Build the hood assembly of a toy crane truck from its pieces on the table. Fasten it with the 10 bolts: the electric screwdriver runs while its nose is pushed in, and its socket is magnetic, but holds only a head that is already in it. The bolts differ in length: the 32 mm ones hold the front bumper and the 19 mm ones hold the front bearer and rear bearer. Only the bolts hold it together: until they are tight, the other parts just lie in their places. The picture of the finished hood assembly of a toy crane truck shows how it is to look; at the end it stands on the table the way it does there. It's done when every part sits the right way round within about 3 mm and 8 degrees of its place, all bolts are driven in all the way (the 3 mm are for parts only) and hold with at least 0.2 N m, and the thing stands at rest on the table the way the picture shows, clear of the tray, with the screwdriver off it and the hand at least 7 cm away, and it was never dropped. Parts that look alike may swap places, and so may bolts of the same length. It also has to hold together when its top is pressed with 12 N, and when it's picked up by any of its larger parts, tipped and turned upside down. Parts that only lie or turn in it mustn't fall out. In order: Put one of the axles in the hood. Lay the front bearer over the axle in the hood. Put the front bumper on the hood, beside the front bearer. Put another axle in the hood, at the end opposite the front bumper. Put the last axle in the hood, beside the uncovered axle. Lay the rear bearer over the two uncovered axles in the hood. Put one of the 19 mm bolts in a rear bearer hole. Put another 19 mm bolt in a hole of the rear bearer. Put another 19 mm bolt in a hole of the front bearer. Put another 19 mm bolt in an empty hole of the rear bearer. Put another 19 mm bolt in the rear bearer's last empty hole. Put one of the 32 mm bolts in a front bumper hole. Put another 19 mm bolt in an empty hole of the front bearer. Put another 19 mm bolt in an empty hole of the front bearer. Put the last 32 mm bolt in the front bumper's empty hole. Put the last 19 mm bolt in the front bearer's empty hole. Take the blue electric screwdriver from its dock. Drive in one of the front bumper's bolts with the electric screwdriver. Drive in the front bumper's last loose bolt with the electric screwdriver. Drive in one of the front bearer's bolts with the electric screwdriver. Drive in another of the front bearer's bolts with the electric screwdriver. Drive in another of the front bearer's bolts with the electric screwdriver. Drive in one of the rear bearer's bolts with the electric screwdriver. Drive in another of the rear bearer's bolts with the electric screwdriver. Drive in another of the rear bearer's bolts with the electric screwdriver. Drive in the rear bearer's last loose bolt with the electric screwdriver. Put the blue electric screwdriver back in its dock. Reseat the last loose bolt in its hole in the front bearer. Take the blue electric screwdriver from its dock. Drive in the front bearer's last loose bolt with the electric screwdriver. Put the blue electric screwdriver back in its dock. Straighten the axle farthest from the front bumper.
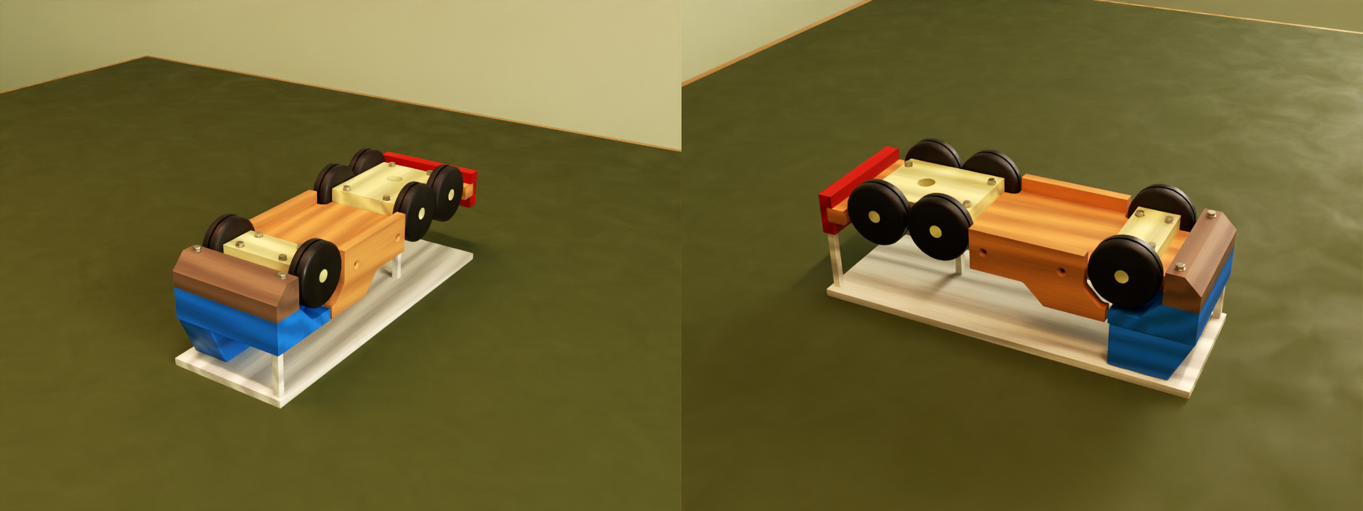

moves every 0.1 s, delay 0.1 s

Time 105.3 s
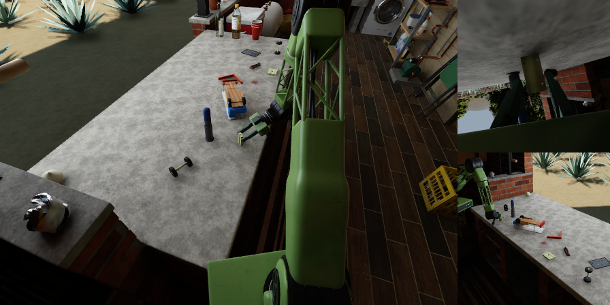C547 R505672434413537468535501406042e556539416 E492548

R500500499494499515500
R500499499496499509500
R500500499498500504500
R500500499
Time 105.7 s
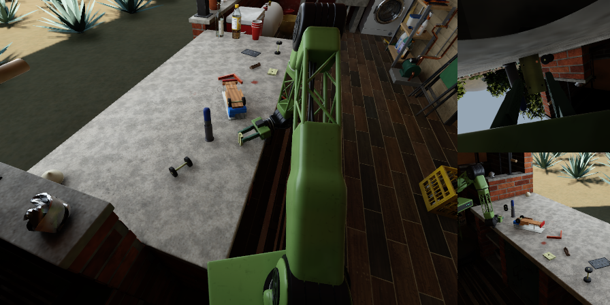C547 R505671434409523466535501406042e559547420 E492548

hold
hold
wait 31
R500500499
hold
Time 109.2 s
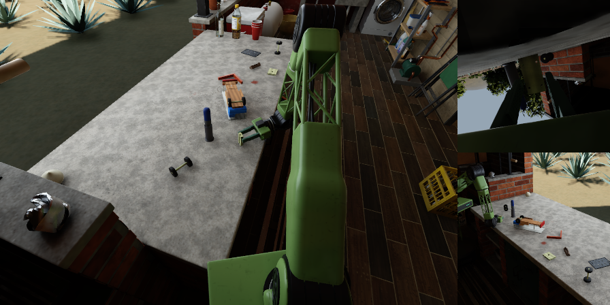C547 R505671434409522466535500406042e559547421 E492548

R500500499500500500460
R500500499500500500460
R500500500500500500465
hold
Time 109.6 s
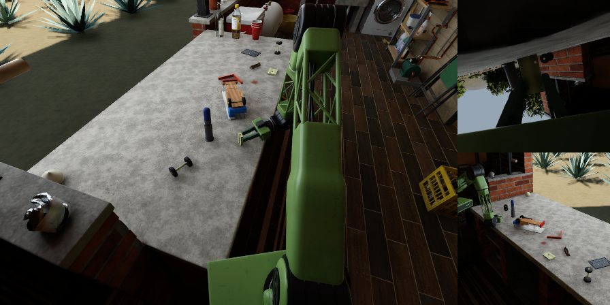C547 R506671434409522466535500406031e559547420 E492548

hold
hold
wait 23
R500497500
R500493500
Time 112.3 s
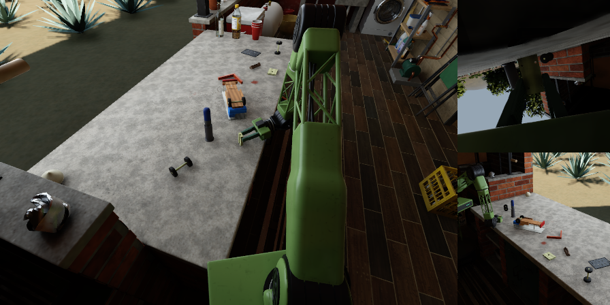C547 R505670434409522466535500406031e559547420 E492548

R500485499
R500478499501500500500
R500473501502500499500
R500472503502499498500
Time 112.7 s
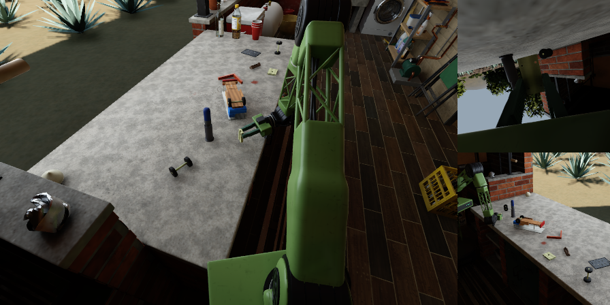C547 R505662434409523466535501406031e559539416 E492548

R499471506503496494500
R498469512504493488500
R497470520505491481500
R497474527505490475500
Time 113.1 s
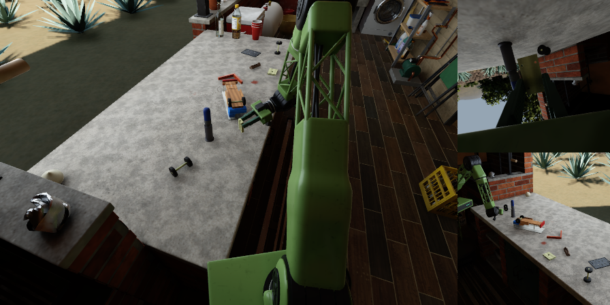C547 R505649439418541460544500410031e552524406 E492548

R497480532505492471500
R498486535505495470500
R499491537506497469500
R499494538508499469500
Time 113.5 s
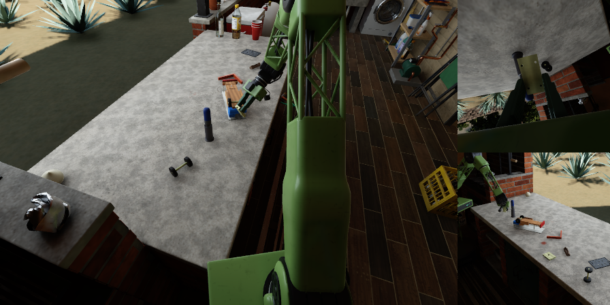C547 R504642456452578459548484414031e538515398 E492548

R498496540510502470500
R499499543512505470500
R499502545514506471500
R498504546516507472500
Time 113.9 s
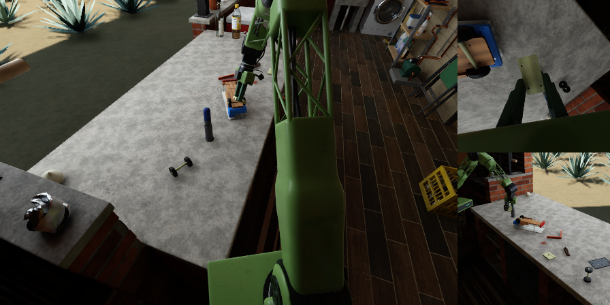C547 R504641472484595474536481409031e525513396 E492548

R497508548517508475500
R496513549519509477500
R497519542517507481500
R497523530512505487500
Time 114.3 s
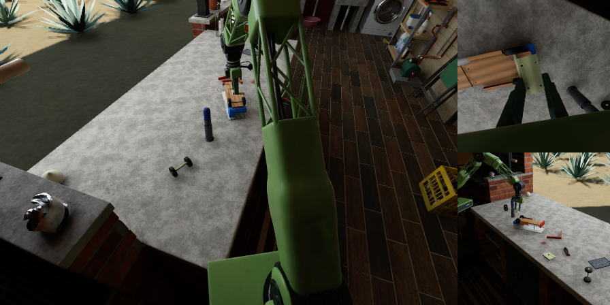C547 R502646492515599499520496402031e513519399 E492548

R499523518507503493500
R500521507502501497500
R501515501
R501510500
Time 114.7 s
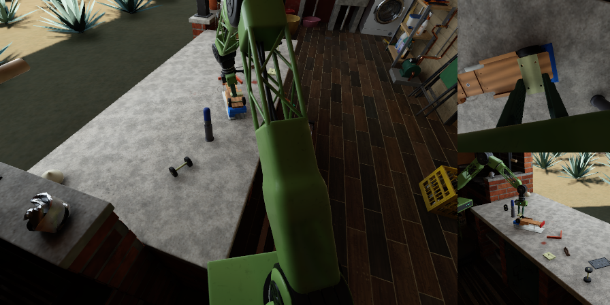C547 R502655497522598504518500402031e509525403 E492548

hold
hold
hold
R500501500
hold
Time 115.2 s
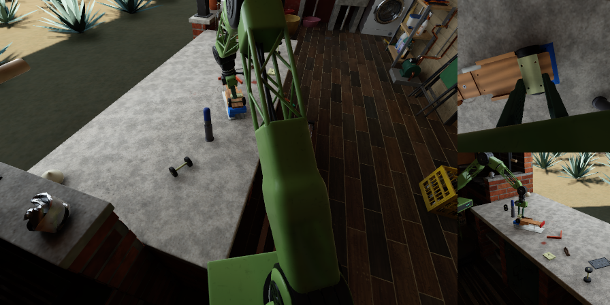C547 R502655497522598504518500402031e509525404 E492548

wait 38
R500501500
R500503500
R500505500
R500506500
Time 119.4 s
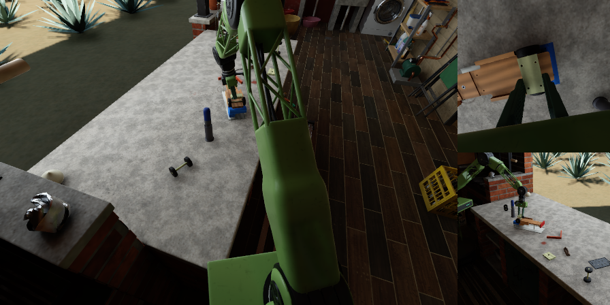C547 R502657497522598504517500402031e509526404 E492548

R500505500
R500505500
R500505500
R500506500
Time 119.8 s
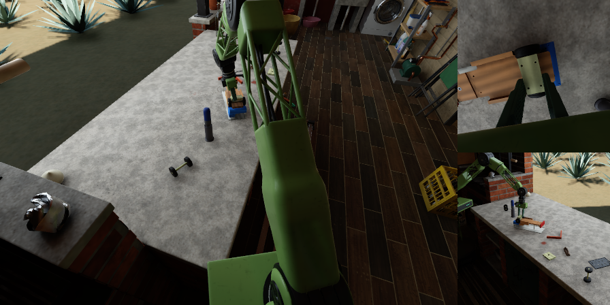C547 R502659497522598504517500402031e509527405 E492548

R500505500
R500505500
R500506500
R500506500
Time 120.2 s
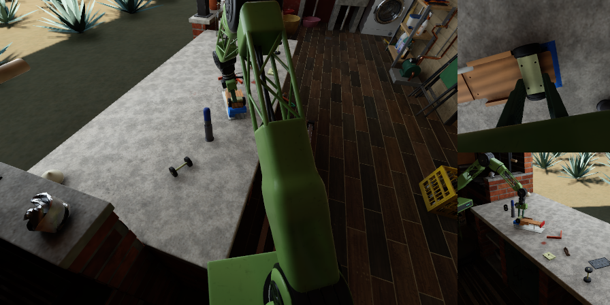C547 R502661497522598504517500402031e509528406 E492548

R500506500
R500505499
R500505500
R500504500
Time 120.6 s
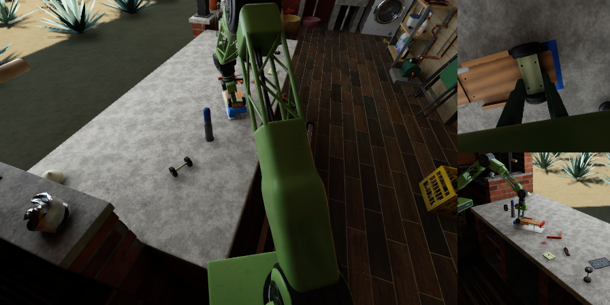C547 R502664497522598504517500402031e509529407 E492548

hold
R500500500
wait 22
R501501500
hold
hold
